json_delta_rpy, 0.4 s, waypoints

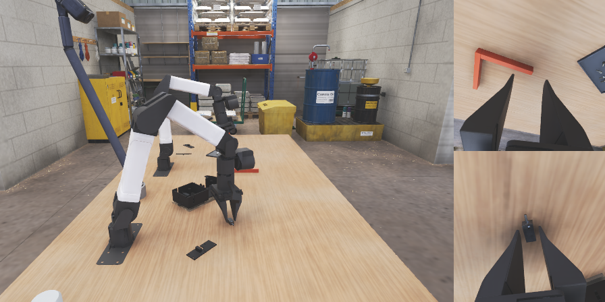R 381 -204 19, 0 -1 -100, -94 -35 0, 25. L 330 345 123, 21 2 -98, -16 99 -1, 40. Camera 368 -1014 498, 0 96 -30, 100 -1 -1

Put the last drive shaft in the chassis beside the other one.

{"right": {"position": {"x": -0.1, "y": 0.0, "z": -1.3}, "grip": 0.18}, "left": {"position": {"x": 0.0, "y": -0.2, "z": -0.2}, "rotation": {"roll": 0.0, "pitch": 0.1, "yaw": 0.0}}}
